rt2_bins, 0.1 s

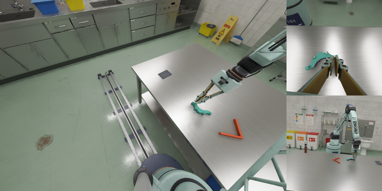R 582 157 54, -36 25 -90, 53 85 2, 6. Base. Head 38 56. Camera 36 254 666, 44 35 -83, 62 -79 0

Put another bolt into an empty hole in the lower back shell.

0 128 128 128 128 128 128 246 128 128 128 128 128
